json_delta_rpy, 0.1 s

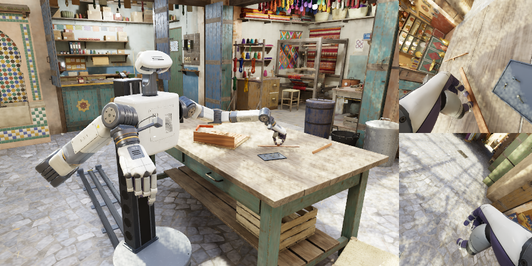R 561 -460 252, 0 0 -100, 97 -26 0, 21, tips 15 22 125, 15 72 125, 7 43 75, -10 40 66, -21 39 59. L 402 744 51, -15 23 -96, -82 -58 -1, 6, tips 16 -31 124, 16 -59 125, 7 -45 63, -10 -43 56, -22 -42 51. Base. Camera 1076 -859 609, -61 74 -28, 77 64 -1

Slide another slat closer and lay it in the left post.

{"left": {"position": {"x": 0.0, "y": 0.0, "z": 3.5}, "grip": 0.00, "thumb": {"thumb_x": -0.2, "thumb_y": 1.5, "thumb_z": 0.1}, "index": {"index_x": -0.6, "index_y": -1.0, "index_z": 0.4}}}
